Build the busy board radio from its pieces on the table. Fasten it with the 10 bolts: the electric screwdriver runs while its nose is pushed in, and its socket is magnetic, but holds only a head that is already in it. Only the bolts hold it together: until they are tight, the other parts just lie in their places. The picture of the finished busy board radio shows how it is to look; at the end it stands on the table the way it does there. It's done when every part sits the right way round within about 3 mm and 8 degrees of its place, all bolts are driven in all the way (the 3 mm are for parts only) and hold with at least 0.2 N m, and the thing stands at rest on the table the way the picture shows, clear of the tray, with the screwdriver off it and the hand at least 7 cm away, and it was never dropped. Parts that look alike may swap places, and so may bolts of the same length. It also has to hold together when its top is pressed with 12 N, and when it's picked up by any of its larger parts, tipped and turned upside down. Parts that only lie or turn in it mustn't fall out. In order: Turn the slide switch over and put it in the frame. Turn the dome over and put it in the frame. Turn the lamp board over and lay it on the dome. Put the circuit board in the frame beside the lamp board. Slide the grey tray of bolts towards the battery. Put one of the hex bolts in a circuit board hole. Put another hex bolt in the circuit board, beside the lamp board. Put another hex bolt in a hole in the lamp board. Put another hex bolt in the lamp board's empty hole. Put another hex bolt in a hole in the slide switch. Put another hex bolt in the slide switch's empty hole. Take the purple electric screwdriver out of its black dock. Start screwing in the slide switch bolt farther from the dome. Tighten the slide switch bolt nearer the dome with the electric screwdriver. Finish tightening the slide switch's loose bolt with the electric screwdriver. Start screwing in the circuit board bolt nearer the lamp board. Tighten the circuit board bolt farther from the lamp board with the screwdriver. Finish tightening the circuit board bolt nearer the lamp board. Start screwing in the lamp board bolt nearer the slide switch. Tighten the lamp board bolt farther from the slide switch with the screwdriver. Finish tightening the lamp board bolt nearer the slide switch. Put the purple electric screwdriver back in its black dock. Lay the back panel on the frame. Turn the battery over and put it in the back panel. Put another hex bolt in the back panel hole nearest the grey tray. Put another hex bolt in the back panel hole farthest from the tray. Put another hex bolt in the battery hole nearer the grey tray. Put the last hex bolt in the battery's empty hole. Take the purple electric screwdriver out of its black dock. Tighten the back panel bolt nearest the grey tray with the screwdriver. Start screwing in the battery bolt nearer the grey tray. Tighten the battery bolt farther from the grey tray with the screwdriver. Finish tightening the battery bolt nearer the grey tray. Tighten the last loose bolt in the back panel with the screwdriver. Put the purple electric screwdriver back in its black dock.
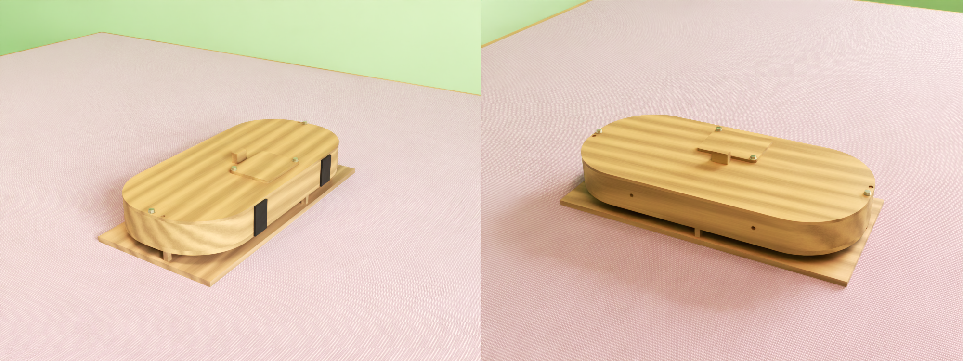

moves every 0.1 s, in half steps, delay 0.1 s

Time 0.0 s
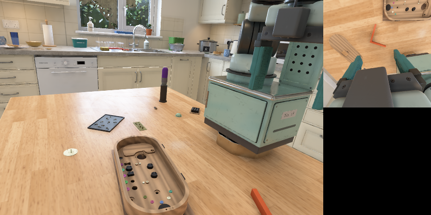C520 R550518325500600500453500588094e569410387

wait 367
R498498501
R494494502500502500500
R486492507500504500468
R473496514500510500500
R456502524500516500500
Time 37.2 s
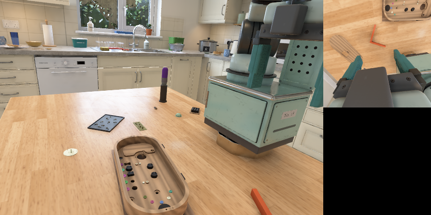C520 R549517326500600500454500589094e568410388

R439510537500520500500
R427518545500524500500
R419526552500526500500
R416530557500528500500
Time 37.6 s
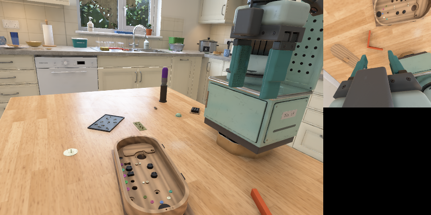C520 R537519332500600500466500594062e565410390

R418532563500528500500
R422534566500528500500
R425532569500528500500
R430530572500526500500
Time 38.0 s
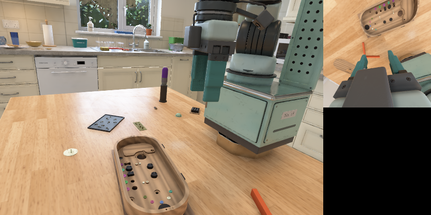C520 R520526345501600500486501599062e559411390

R432528577501526502500
R436530582501528502500
R440532587500528500500
R445530585500526500500
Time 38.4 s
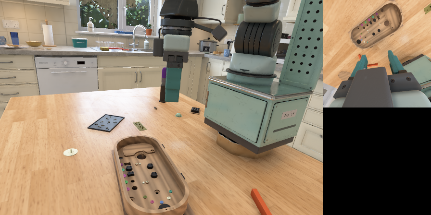C520 R506532361500600499506500600062e551413392

R449530590500526500500
R454528593500526500500
R460528591501526502500
R463528592501526502500
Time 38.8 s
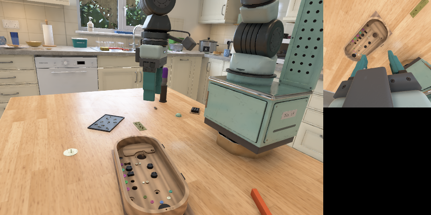C520 R495538379501600499524501597062e542415395

R468528594500526500500
R471528597502526499500
R475530602502526499500
R478528599501524502500
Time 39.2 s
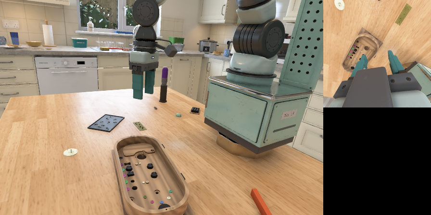C520 R488544399501600499542500591062e534418401

R480528605501526502500
R486528603500526500500
R491530605500526500500
R497530605500526500500
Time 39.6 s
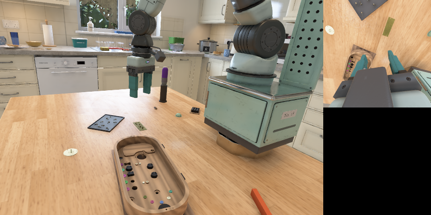C520 R484550420500600499558501581062e525422411

R501526599502526499500
R506526600502526499500
R508526599501526502500
R515528601501526502500
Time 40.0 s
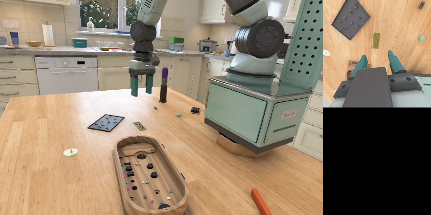C520 R484556442500600499572500569062e519426423

R520528597500526500500
R525530599502528499500
R526530597500528500500
R530530597500526500500
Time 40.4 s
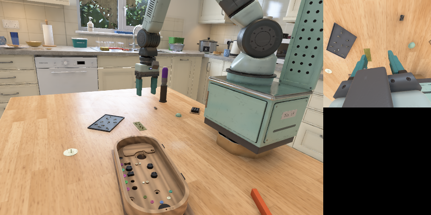C520 R488562462500600499584500554062e516431437

R537532593500526500500
R538534584502524499500
R536536572502522499500
R526538555500516500500
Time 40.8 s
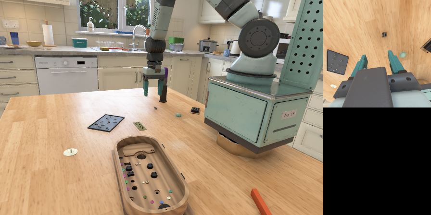C520 R496569481500600499593500537062e516437452

R517534534501510502500
R509530518
R502522506502502499500
R500514500
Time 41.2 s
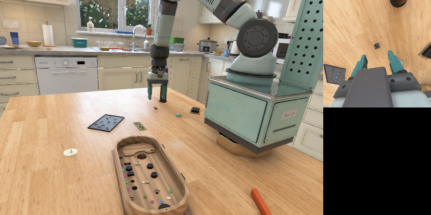C520 R500576490500600500596500529062e516443461

R500506500
hold
hold
hold
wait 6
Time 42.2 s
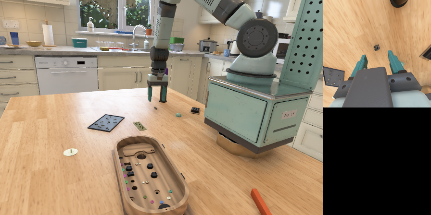C520 R500578490500600500596500529062e515444461

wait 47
R500500500498498501470
R499498498495492498500
R499498498492482494500
R499498498486468490500
R501500497481454483500
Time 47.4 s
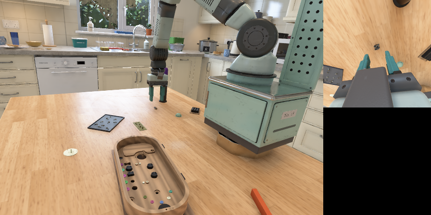C520 R499577490502600497594499535039e515445461

R503498497475440477500
R503498497473432471500
R506496498473430467500
R506494498474428463500
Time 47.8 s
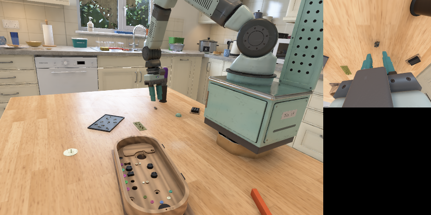C520 R500577489520597485573496569032e511450462

R507494502477430459500
R506494504483430457500
R505492507488432453500
R504490511491436452500
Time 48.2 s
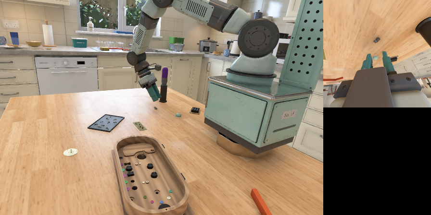C520 R501576489553584489528495596032e503462458

R504492511495438451500
R501496510500444451500
R499508509504454458500
R497518510504466469500
